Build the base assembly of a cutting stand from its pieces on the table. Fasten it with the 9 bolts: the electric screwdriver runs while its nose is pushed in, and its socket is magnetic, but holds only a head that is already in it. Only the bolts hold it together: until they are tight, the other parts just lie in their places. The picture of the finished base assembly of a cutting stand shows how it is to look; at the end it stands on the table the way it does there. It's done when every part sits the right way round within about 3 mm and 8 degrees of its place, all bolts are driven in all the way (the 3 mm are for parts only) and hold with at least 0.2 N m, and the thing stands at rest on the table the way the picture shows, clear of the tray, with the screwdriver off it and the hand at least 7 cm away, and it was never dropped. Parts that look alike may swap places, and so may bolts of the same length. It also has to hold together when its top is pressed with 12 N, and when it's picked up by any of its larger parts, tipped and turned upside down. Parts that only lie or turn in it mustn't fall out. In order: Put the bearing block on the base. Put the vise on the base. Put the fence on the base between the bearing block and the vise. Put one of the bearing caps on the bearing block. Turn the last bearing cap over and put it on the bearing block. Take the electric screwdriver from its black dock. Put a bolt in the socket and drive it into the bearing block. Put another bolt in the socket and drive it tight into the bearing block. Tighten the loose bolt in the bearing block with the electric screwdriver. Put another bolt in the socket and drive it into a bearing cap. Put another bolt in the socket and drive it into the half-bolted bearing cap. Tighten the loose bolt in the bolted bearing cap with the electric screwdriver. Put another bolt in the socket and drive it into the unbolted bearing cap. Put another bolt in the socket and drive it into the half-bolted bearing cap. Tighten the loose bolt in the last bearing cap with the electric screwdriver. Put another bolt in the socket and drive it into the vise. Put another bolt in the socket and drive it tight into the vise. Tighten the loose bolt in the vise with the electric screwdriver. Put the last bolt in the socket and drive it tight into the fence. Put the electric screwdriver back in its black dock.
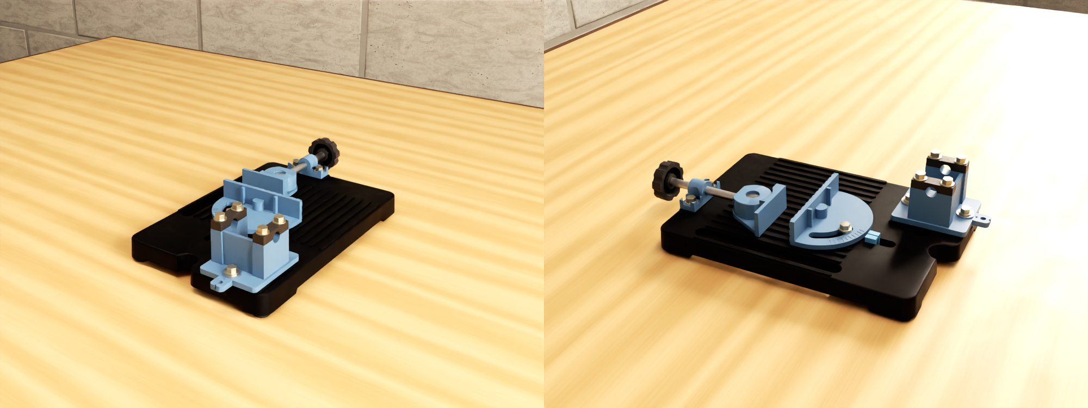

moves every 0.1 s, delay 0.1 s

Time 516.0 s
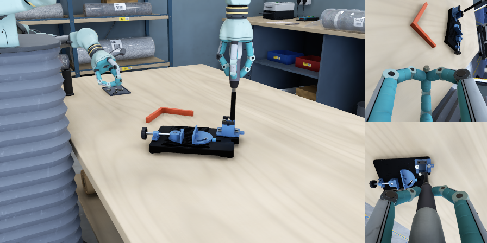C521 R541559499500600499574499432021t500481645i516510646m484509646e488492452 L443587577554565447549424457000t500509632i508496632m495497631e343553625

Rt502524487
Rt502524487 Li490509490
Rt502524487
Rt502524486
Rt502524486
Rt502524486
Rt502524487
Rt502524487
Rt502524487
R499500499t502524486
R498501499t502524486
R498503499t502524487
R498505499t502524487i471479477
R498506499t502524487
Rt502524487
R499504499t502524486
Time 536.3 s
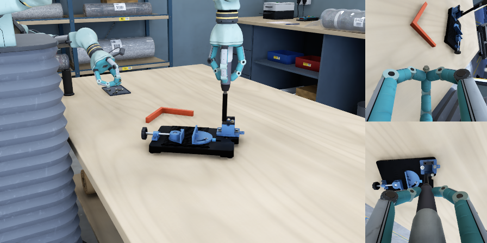C521 R535562500501600499573499432021t500481645i516511645m484509645e488493450 L443587577554565447548424457000t500509632i508496632m495497631e344554625

hold
hold
hold
hold
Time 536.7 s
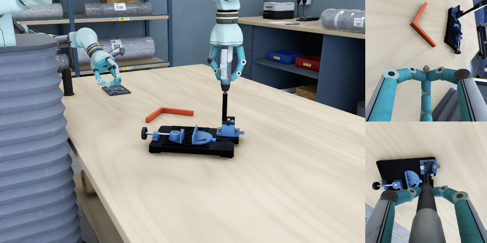C521 R535562501501600499573499432021t500481645i516511645m484509645e488493450 L443587577554565447548424457000t500509632i508496632m495497631e344554625

Li489508489
hold
hold
hold
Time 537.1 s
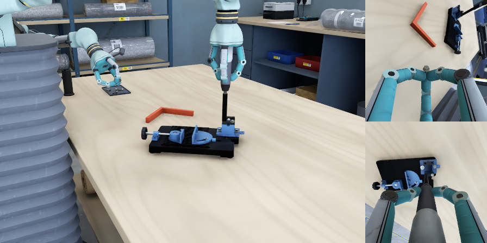C521 R535562501501600499573499432021t500481645i516511645m484509645e488493450 L443587577554565447548424457000t500509632i508496632m495497631e344554625

hold
hold
hold
hold
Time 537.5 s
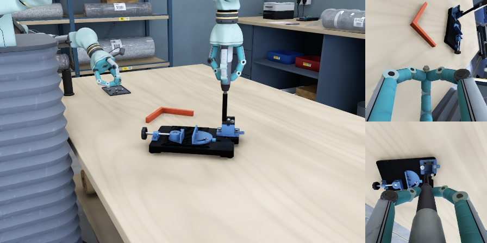C521 R535562501501600499573499432021t500481645i516511645m484509645e488493450 L443587577554565447548424457000t500509632i508496632m495497631e344554625

hold
hold
Lt500493495
hold
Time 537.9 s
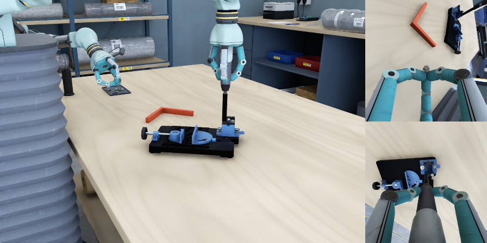C521 R535562501501600499573499432021t500481645i516511645m484509645e488493450 L443587577554565447548424457000t500509632i508496632m495497631e344554625

hold
hold
hold
R500523497
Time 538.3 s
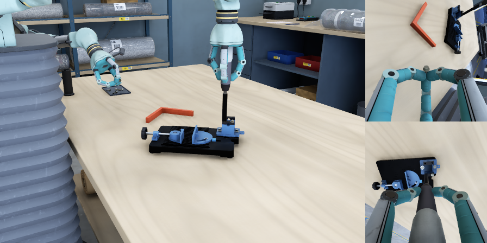C521 R535562501501600499573499432021t500481645i516511645m484509645e488493450 L443587577554565447548424457000t500509632i508496632m495497631e344554625

R500519497
R500513497
R500506498
R499499498m530483478
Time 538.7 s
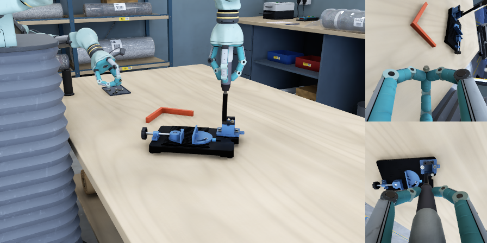C521 R535562500500600499574499432021t500481645i516511645m484509645e488493450 L443587577554565447548424457000t500509632i508496632m495497631e344554625

R499493499
R498488499
R498485499
R497480500
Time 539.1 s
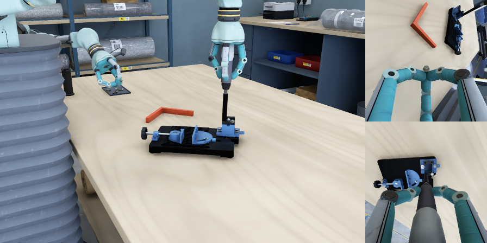C521 R535561500499600499574499433021t500481645i516511646m484508645e488492449 L444587577554565447549424457000t500509632i508496632m495497631e343553625

R493480502501500500500
R485485507502500501500
R476489514503500503500
R464489522505500504500
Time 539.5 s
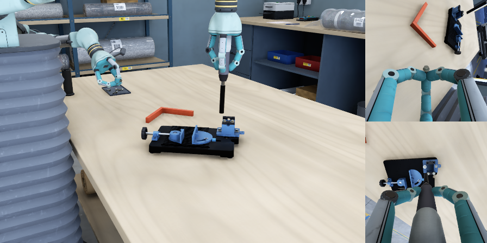C521 R531554503498600501574502432021t500481645i516511646m484508645e487488448 L443587577554565447549424456000t500509632i508496632m495497631e343553625

R455487529506501506500
R449485533507501506500
R447484534507500507500m530484478
R446484534507500507500
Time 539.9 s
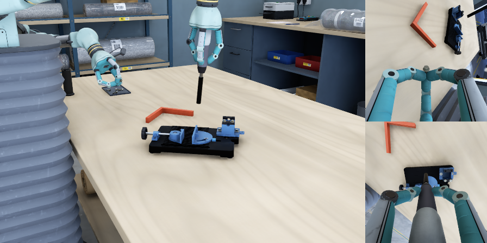C521 R514550515492599509573512432021t500481645i516511646m484508645e487486446 L443587577554565447549424457000t500509632i508496632m495497631e343553625

R445484534507500507500
R445485534507500507500
R445485535507500507500
R445485535507500507500
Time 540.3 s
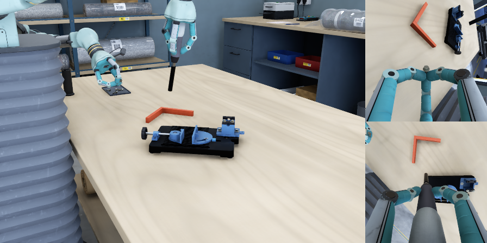C521 R497546526484597516572522434021t500481645i516511646m484508645e487486448 L443587577554565447549424457000t500509632i508496632m495497631e343553625

R445485535507500507500
R445485534507500507500
R448486532507500507500i470480477
R455487527507500506500
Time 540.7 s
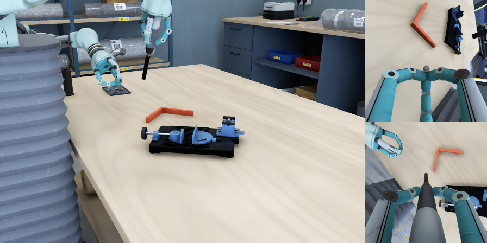C521 R477541540477594524569533436021t500481645i516511646m484508645e487487454 L443587577554565447549424457000t500509632i508496632m495497631e343553625

R465489520505500505500
R478492512503500503500
R488495506502500502500
hold
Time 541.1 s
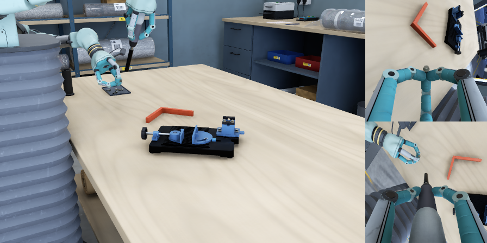C521 R465538547472591529567540438021t500481645i516511646m485508645e487488460 L443587577554565446549424457000t500509632i508496632m495497631e343553625

hold
hold
hold
hold
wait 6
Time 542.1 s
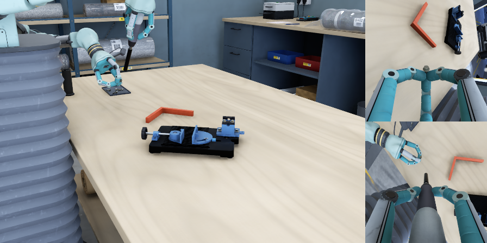C521 R465538548471591530567541438021t500481645i516511646m485508645e487489460 L443587577554565446549424457000t500509632i508496632m495497631e343553625

hold
hold
Ri471479477
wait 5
R499498499500501500500
R498498501500502500500 L500499499502502498500
R495500506499505501500 L500499499506507494500
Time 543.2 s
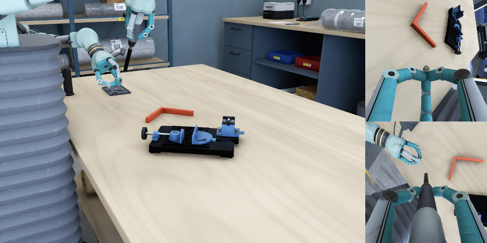C521 R465538548471591530567541438021t500481645i516511646m485508645e487489460 L443587577554565446549424457000t500509632i508496632m495497631e343553625

R491503515496511504500 L499499499513515487500
R487506523494517506500 L499499499520524480500
R484508529493521507500m530484479 L499498500527532474500
R483508528494521506500 L500498500530536470500
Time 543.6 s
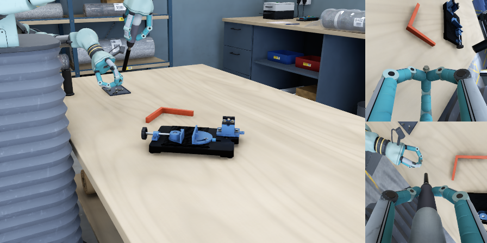C521 R461539554471591529554541427021t500481645i516511646m485508645e486490468 L443587577554565447523427435000t500509632i508496632m495497631e343551627

R486507522495517505500 L499498500529535471500
R490506514497511503500 L499499499525530476500
R494506507499506502500 L499499498517520484500
R496506503 L500498498510511491500
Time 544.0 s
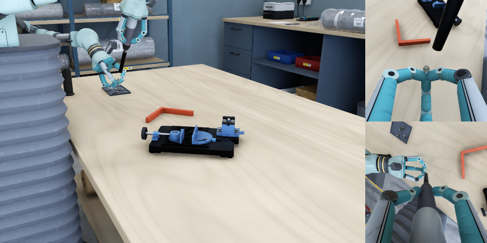C521 R457542562471591529537539416021t500481645i516511646m485508646e485491475 L443587577554565446475451416000t500509632i508496632m495497631e343548628

R497505501 L500498498504505496500
R498503500
R498502500 L499499499
R498501500
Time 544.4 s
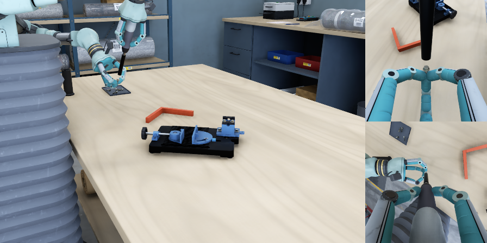C521 R456545563471591530535539415021t500481645i516511646m485508646e485493476 L443587577554565446463461416000t500509632i508496632m495497631e344548629

R498501500
R498500499
hold
R499499498
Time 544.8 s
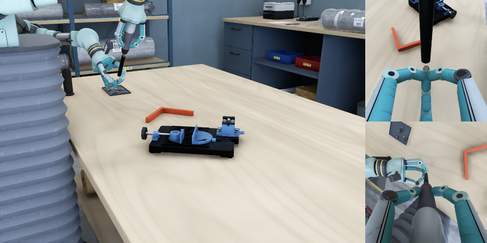C521 R456546564471591530535539415021t500481645i516511646m485508646e485494477 L443587577554565446463461416000t500509632i508496632m495497631e344548629

hold
Rm529484479
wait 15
R499499499
R498501499499501500500
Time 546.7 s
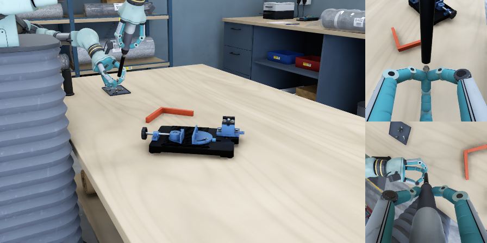C521 R456546564471591530535539415021t500481645i516511646m485508646e485494476 L443587577554565446463461416000t500509632i508496632m495497631e344548629

R497503500
R497503500
R497502500 L499498499
R498502499
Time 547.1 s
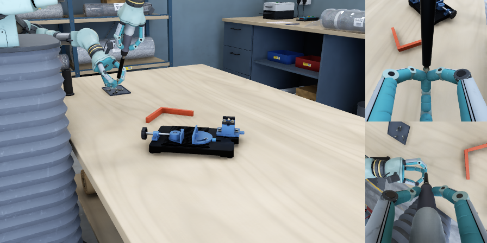C521 R455548565471591529534538414021t500481645i516511646m485508646e485495477 L443587577554565446463461416000t500509632i508496632m495497631e344548629

R498501499
R499500499
R499499499501498499500
R500499498502496499500
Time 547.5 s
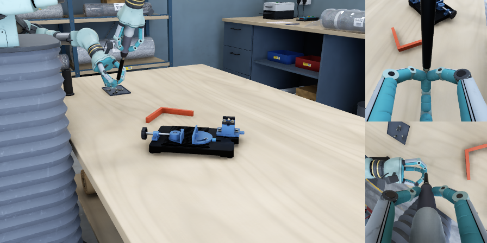C521 R455549565471591529534538414021t500481645i516511646m485508646e485496478 L443587577554565446463461416000t500509632i508496632m495497631e344548629

R499499499501499500500
R499498500498505502500
R499498500499504501500
R498499499501497499500
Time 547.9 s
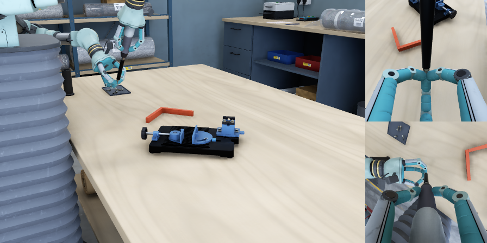C521 R455549565471591529533538414021t500481645i516511646m485508646e485496478 L443587577554565446463461416000t500509632i508496632m495497631e344548629

R499499498501497499500
R500499497499503501500
R500498498499503501500
R500498499501497499500
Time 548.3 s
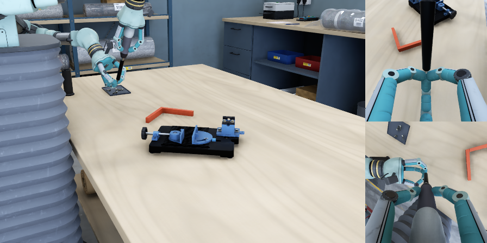C521 R454550565471591529533538414021t500480646i516510646m485508646e485496478 L443587577554565446463461416000t500509632i508496632m495497631e344548629

R500498499502495498500
R499498498501499499500
R499498498499503500500
Lt500496498i491506492m504502496
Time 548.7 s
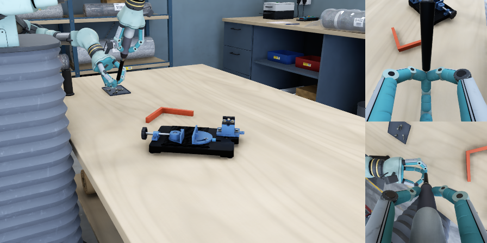C521 R454550565471591530536539415021t500480646i516511646m485508646e485496478 L443587577554565446463461416000t500509632i508496632m495497631e344548629

Li492505493
R499498498500500500500 Li491506492
Lt500495497m505503496
Lt500498499i495503495m502501498
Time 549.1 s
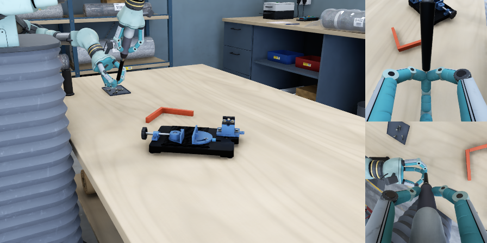C521 R454550565471591529534538414021t500480646i516510646m485508646e485496478 L443587577554565446463461416000t500509632i508496632m494497631e344548629

Lt500497499i494504495
Li493505494m503502498
Rt501524486 Lt500496498i492505493m504502497
Rt501524486 Lt500495497i492506492m505503496
Li491506492
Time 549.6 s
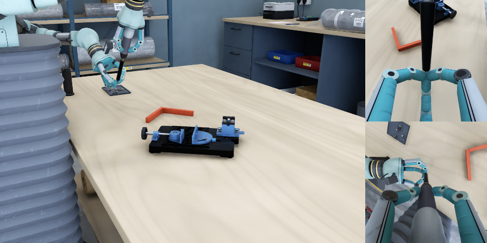C521 R454550565471591529534539414021t500480645i516510646m485508646e485496478 L443587577554565446463461416000t500509632i508495632m494497631e344548629

Lt500494496i491507491m506503495
Li490507491m507504495
Lt500493496i489508490m507504494
hold
Lm508504494
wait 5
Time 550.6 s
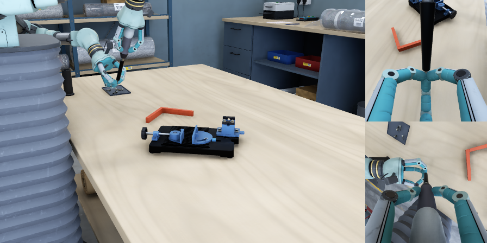C521 R454550565471591529534539414021t500480645i516511646m485508646e485496478 L443587577554565446463461416000t500508632i508495632m495497631e344548629

hold
Rt501524486
Rt501524486 L500499498t500494496i490507491m507504494
Rt501524486 Lt500497498i495503496m503502497
Lt500501500i501500500m499500500
Ri470479476 Lt500502500i502499500m498499500
Lt500503500i503498500m497498500
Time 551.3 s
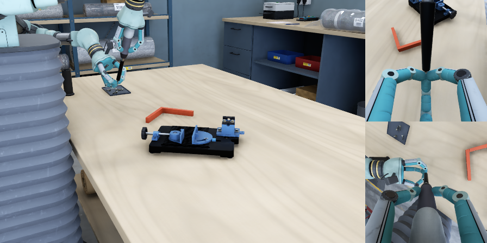C521 R454550565471591529534538414021t500481645i516511646m485508646e485496478 L443587577554565446463461416001t500509632i508495632m494497631e344548629

Lt500504500i504498500m497498500
Lt500506500i505497500m494496501
Lm494497501
hold
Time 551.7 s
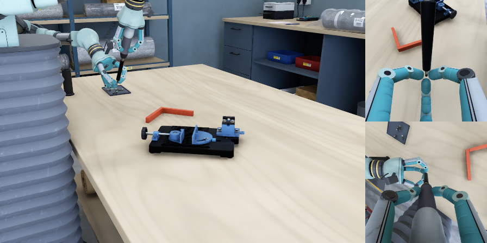C521 R454550565471591529534538414021t500481645i516511646m485508646e485496478 L443587577554565446463461416011t500514632i513493632m490494631e344548629

hold
hold
R501495498
R502491496
R505485493 L499498500
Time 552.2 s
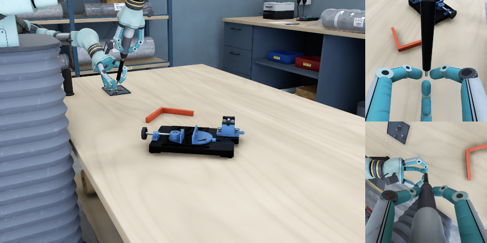C521 R454550565471591529534538414021t500481645i516511646m485508646e485496478 L443587577554565446463461416016t500516632i514492632m486492632e344548629

R507481491 L498497501t500498500i499501500m501500500
R513484488500499498500 L493492504i498501499m501501499
R520491484499497497500 L488486509t500496498i495503497m505503497
R531498478498496495500 L486485514500498503500t500494496i491505494m509505494
